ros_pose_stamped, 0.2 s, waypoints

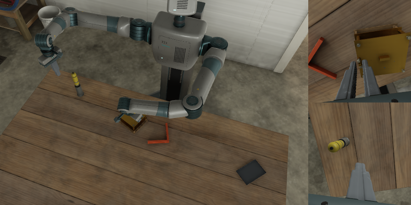R 443 -624 275, 0 0 -100, 95 -30 0, 0. L 499 -97 127, -31 12 -94, -36 -93 0, 14. Base. Camera 1237 222 1468, -54 -16 -82, -32 95 2
right_pose: {position: {x: 0.4427, y: -0.6238, z: 0.2748}, orientation: {x: -0.806, y: -0.592, z: 0.000, w: 0.001}}
right_gripper: {position: 0.0000}
left_pose: {position: {x: 0.4994, y: -0.0967, z: 0.1272}, orientation: {x: -0.969, y: 0.183, z: 0.165, w: 0.032}}
left_gripper: {position: 0.0142}
base: {forward: 0.0000, left: 0.0000, turn_left: 0.000}

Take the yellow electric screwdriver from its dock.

right_pose: {position: {x: 0.4437, y: -0.6238, z: 0.2743}, orientation: {x: -0.806, y: -0.592, z: -0.001, w: 0.001}}
right_gripper: {position: 0.0004}
left_pose: {position: {x: 0.5003, y: -0.0967, z: 0.1266}, orientation: {x: -0.969, y: 0.183, z: 0.166, w: 0.032}}
base: {forward: -0.0230, left: 0.0000, turn_left: 0.002}
